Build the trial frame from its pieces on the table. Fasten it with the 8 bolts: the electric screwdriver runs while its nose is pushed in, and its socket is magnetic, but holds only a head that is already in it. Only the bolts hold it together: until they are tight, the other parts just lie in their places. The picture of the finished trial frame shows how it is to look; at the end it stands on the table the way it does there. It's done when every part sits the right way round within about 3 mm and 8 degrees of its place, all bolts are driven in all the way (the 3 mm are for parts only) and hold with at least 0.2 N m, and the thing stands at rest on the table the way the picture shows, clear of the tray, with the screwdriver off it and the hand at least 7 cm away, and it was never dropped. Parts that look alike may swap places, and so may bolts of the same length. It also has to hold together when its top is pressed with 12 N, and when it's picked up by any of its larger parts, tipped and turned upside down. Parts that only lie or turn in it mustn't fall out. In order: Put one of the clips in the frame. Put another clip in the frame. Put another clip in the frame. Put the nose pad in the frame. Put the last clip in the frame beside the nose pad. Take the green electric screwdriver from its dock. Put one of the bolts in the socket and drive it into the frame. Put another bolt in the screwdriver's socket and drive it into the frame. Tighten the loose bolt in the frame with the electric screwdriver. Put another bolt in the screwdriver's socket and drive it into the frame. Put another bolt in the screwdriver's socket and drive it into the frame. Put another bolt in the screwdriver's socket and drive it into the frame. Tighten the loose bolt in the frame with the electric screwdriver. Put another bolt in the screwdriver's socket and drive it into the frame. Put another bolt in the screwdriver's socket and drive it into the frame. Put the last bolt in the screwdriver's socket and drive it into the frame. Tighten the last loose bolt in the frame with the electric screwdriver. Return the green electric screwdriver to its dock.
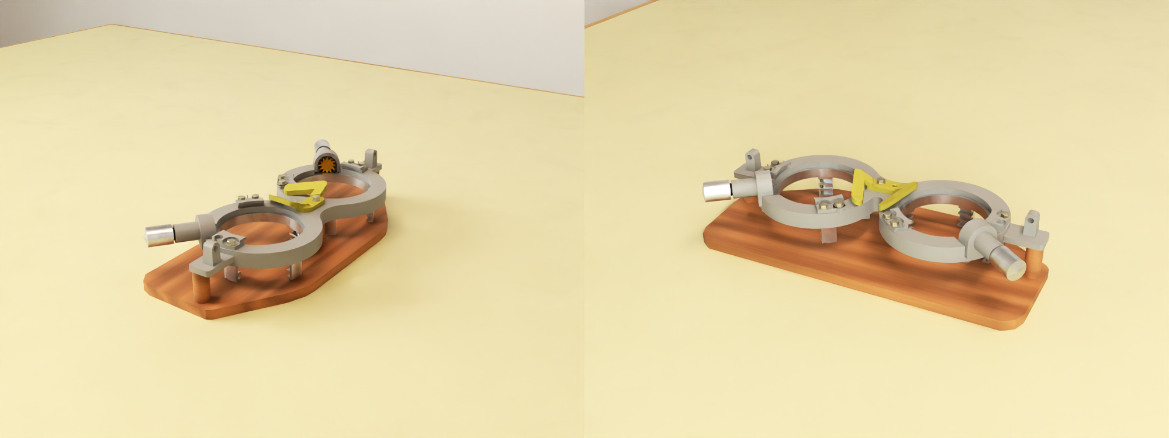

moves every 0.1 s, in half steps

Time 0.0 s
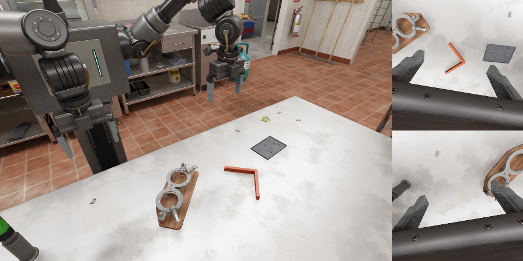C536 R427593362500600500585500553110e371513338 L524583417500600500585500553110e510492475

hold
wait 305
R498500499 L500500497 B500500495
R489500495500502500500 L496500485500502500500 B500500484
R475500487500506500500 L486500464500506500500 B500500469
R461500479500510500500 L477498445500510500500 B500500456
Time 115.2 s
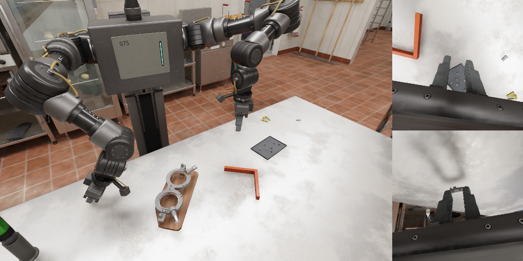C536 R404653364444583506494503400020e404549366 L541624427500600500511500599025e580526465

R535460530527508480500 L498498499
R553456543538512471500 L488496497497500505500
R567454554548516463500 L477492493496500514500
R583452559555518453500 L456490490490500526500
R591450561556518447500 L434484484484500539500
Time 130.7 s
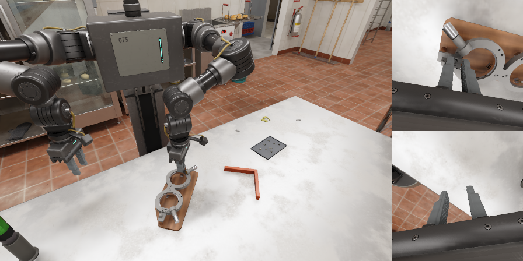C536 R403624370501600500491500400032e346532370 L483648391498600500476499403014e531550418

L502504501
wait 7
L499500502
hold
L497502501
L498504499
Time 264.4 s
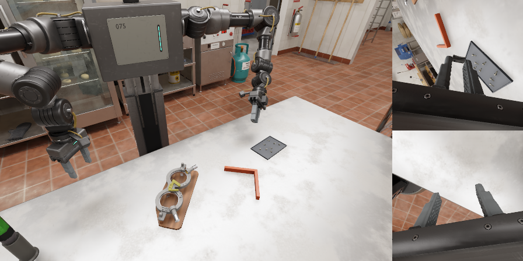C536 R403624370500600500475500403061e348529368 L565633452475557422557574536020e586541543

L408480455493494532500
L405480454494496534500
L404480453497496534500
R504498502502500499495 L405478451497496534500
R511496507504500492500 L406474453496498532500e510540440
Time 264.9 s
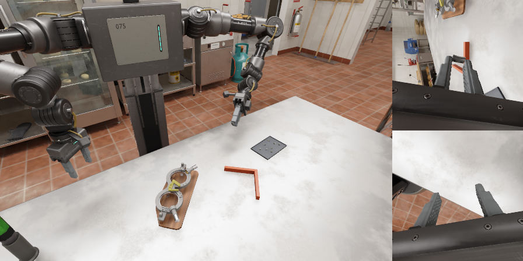C536 R404624371501600501476501403060e348529368 L537627437462542418527590534020e589551531

R523494515507498484500 L406472453498498533500
R540490526511498473495e466508513 L405472451498498533500
R560482538515496459500 L405476454500500534500
R582472549522494445495 L402476454500502534500e492558421
R594466554524494435500 L403476456498502533500
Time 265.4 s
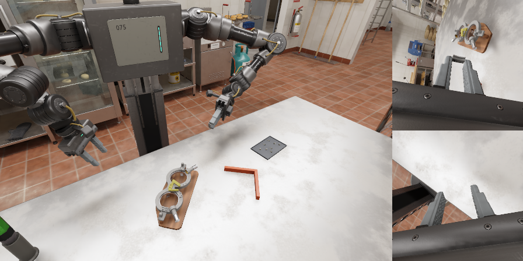C536 R420619380536592515483523404045e338533372 L510620424451528418497594534020e590564512

R600464555523496431495 L405478454501502533500
R600460555525496430500 L406476453503502534500e472560416
R600458555525496430495 L408474455501502533500
R597462552523496431500e495574512 L409476456501504530500
R590468545519498438495 L411476459503506529500
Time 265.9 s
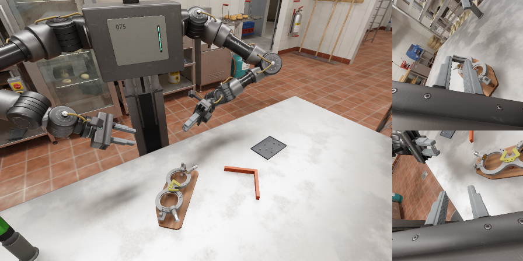C536 R446609395580549534510546412031e330551377 L485613412442513420470588536020e581581490

R579474539515500449500 L421478461502504524500
R564484533512500464494 L436484470501502517500e463536443
R545490525508500478500 L452488477502502512500
R528496515504500489500 L470492486
R516502510 L485496494
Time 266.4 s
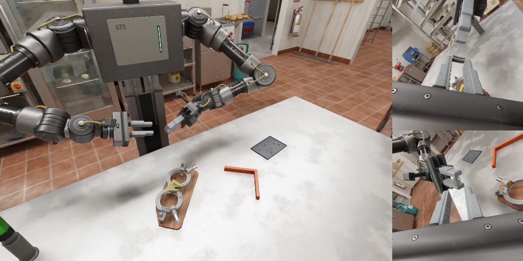C536 R459606401589526537521549415025e337565376 L472610405439507421460584538020e572589476

R507502505 L494498499
hold
hold
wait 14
R504500502
R508502504
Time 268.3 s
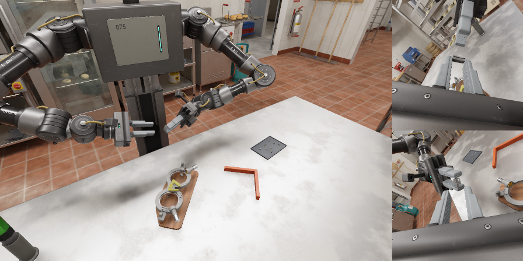C536 R460606402589526537521549415025e338565376 L471610405439507421461584538020e572589476

R516504507499502498500
R527506511
R530508511500502500500
R529506510e529508491
R523506509500502500500
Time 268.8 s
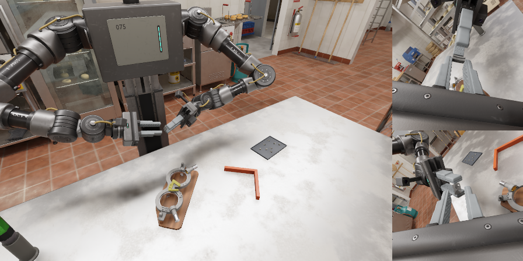C536 R466608404590526536520548415025e344569375 L471610405439507421461584538020e572589476

R519506507
R514506507
R508502504
R504500502
hold
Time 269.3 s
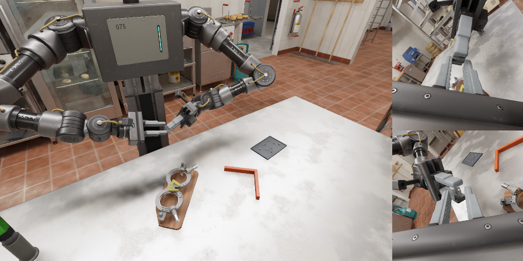C536 R470609406590526535519548415025e348570374 L471610405439507421461584538020e572589476

R500500500
R500500500500500500497
hold
hold
R500500500500500500497
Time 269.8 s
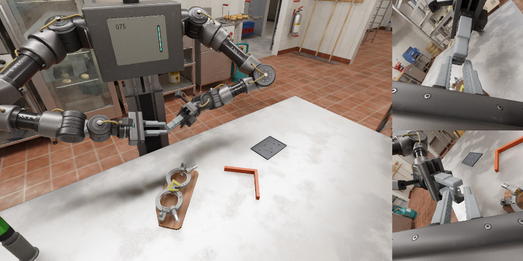C536 R470609406590526535519548415022e348570374 L471610405439507421461584538020e572589476

hold
R500500500500500500497
hold
R500500500500500500497
hold
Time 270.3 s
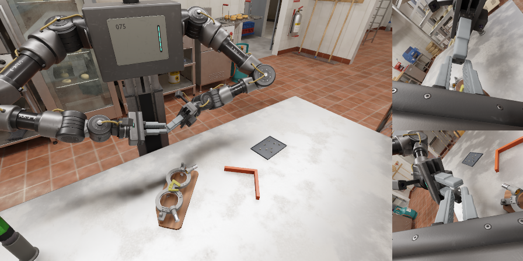C536 R470609406590526535520548415014e348570374 L471610405439507421461584538020e572589476

R500500500500500500497
hold
hold
hold
hold
hold
hold
hold
hold
L500498500498500501515
L500498500498500501512
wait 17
R497500500 L501500502
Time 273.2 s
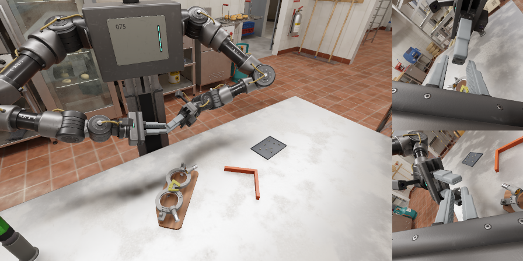C536 R470609406590526535519548415014e348571374 L471609405439506421460584538032e572589476

R496500498 L503502503
R493498498498500501500 L506502508
R489498496 L514502514
R488500492495500504500 L521502519499500496500
R493508482486498512500 L526504522494502487500
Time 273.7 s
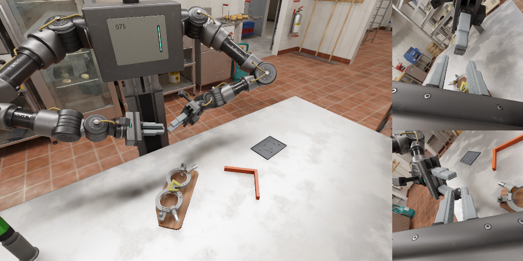C536 R468609405590528535519547414014e346569374 L474610408439507421461584537032e574588479

R502516475477494519500 L530506524490504475500
R516530466465490529500 L534508522482506460500
R528542459457484539500e588428456 L534508516475508445500e526464515
R536550452452478548500 L530508508471512433500
R539556447447474555500 L528510505466516424500
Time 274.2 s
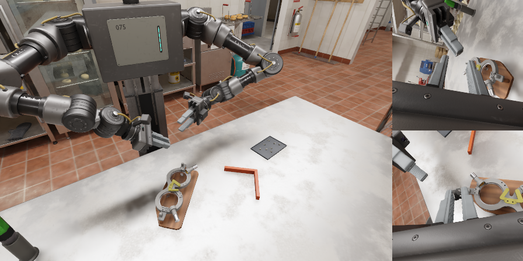C536 R474620393568568528521518404014e364553365 L483612412440520423510598517032e581580485

R542556444446468558500 L531508506463520421500
R542556441449464561500 L530506508465524420500e521450503
R538554445456464560500 L530508508466526422500
R533552449464466556500 L529508507466530422500
R525552458473470549500 L528508505466534422500
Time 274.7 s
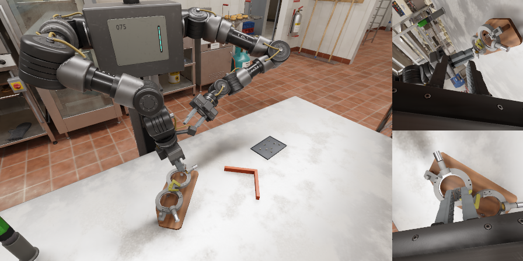C536 R484635378517598507549498413014e414536370 L491614415443538427573564476032e586568487

R520546471481476537500 L529506504467536423500e515448496
R514538483488486523500 L528506505469540425500
R508528491493492514500 L528508505470542426500
R500520497e519522513 L529508507471546428500
R498514501 L529506507472548429500
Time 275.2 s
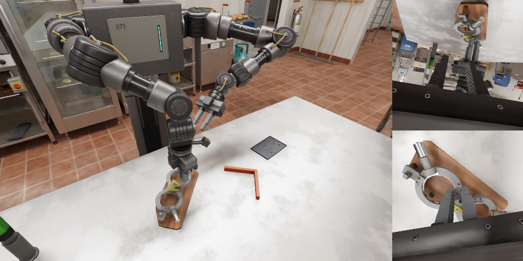C536 R486643375500600501558500419014e434540381 L500616416449556435576494435032e589555487

L529506507474550431500
L530508508475554432500
L530508508476558434500
L532508507478560435500e501454479
L532508507480562439500
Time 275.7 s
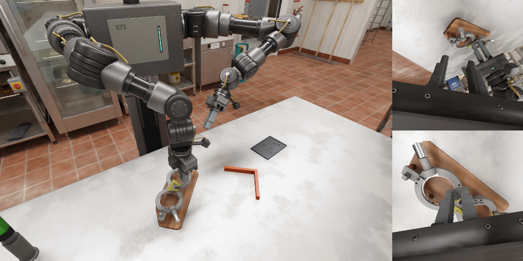C536 R487643375500600500558500419014e434541381 L507618418456570444521447418032e590544484

L529506507481564440500
L529504507483566442500
L530506508484568443500
L532506507484572446500
L530506508488574451500
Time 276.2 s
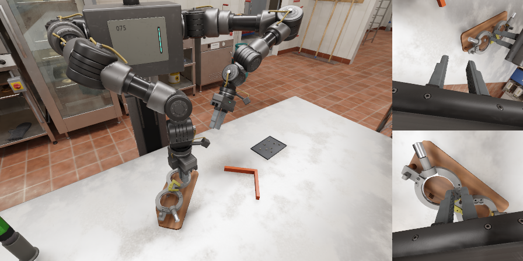C536 R487643375500600500558500418014e434541381 L517620421466584458435447446032e589535480

L530506508490574451500
L530506508490576454500
L530506508493578457500
L532504507494580458500
L530506508496582461500
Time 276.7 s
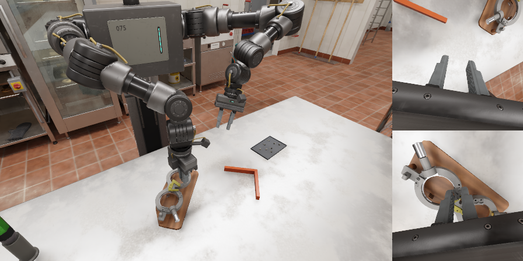C536 R487643375500600500558500418014e434541381 L526622423477593472403480513032e587530474

L530506508498582463500
L530504508500584466500e486476470
L530504508503586469500
L532504510505586472500e488494476
L532506510507586474500
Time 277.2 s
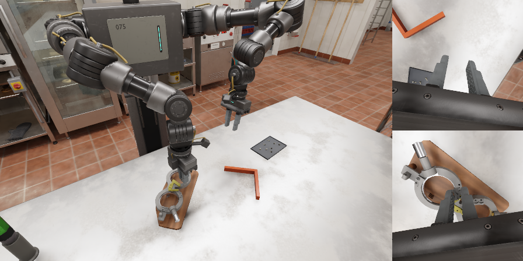C536 R487643375500600500558500419014e434541381 L534623425489599487441504580032e584525468

L530504508509586477500
L529502507510580481500
L525502508510568487500
L521502506508552491500
L514500504505534493500
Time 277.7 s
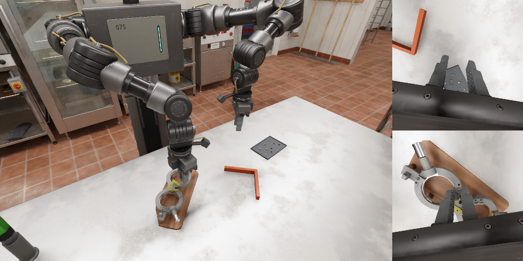C536 R487643375500600500558500418014e434541381 L541624427499600499500501600032e581523463

L508500504503520495500
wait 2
L498498501500500500500
hold
L500500500
hold
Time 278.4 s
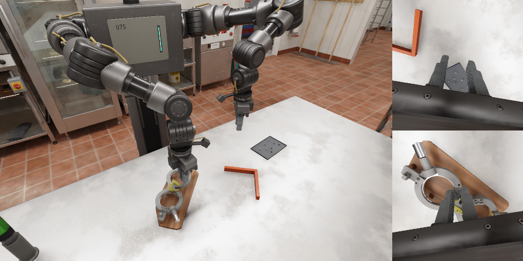C536 R487643375500600500558500418014e434541381 L542624428500600500506500600032e581523462

hold
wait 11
R500502500498500501500
R500508500500498503500
R500512500500498503500
R500516500500498503500
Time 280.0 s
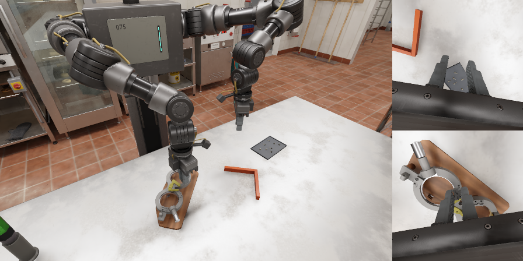C536 R487644375499600500559501419014e435542382 L542624428500600500506500600032e581523462

R500516500498498501500
R500514500e498520501
R499508498
R497504500
Re497508500
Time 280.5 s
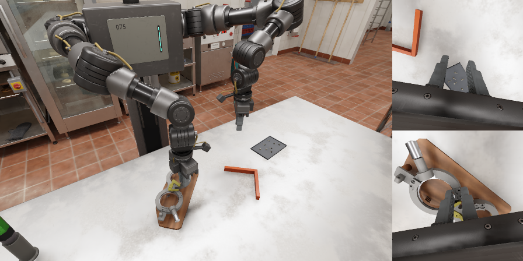C536 R487648375498600499559501419014e436546383 L542624427500600500506500600032e581523462

R500500500
hold
hold
hold
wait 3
R501502502
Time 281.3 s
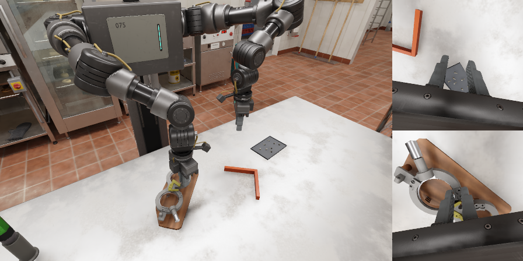C536 R487648375498600499559500419014e435547383 L542624428500600500506500600032e581522462

R501504502
R498504501
hold
hold
R499502498
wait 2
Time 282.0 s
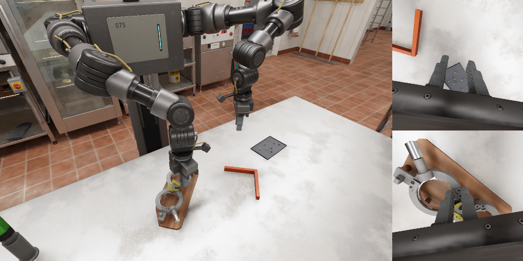C536 R487649375499600499559500420014e435547383 L542624428500600500506500600032e581522462

R500502500
R500502500500500500511
hold
hold
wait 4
R498498501
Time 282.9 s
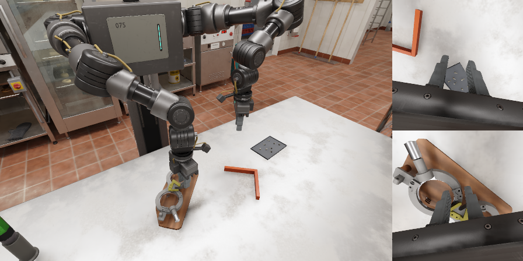C536 R487649375498600499559500420025e435548383 L542624428500600500506500600032e581522462

R498494501
R500492500
R500488500
R500482500
R500476500
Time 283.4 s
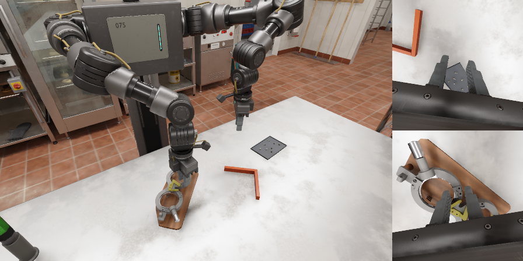C536 R487647375499600499559500419025e435545382 L542624427500600500506500600032e581522462

R498472501
R499470498
R500476500
R500486500
R498494501
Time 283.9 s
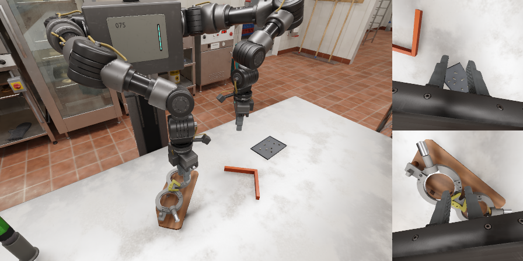C536 R487640375499600499559500419025e434541381 L542624428500600500506500600032e581522462

hold
R500500500
hold
hold
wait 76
R497498500500502500537
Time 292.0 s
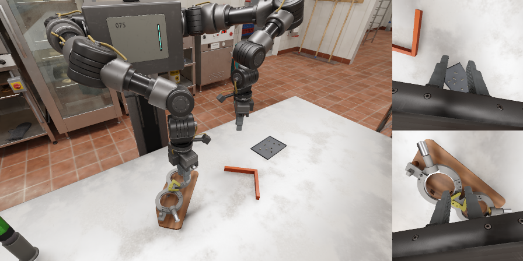C536 R487640375498600499559500419025e434541381 L542624427500600500506500600032e581522462

R492496496500504500500
R481492490500508500500
R466486484500514500500
R452480477500520500500
R438474469500528500500
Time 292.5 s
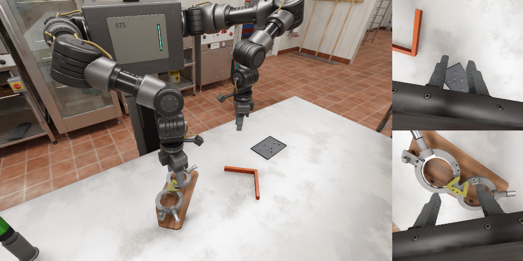C536 R478636371498600499548500412062e427538376 L542624427500600500506500600032e581522462

R427470462500534500500
R420468457500536500500
R417466457500536500500
R416464455500536500500
R415464457500536500500
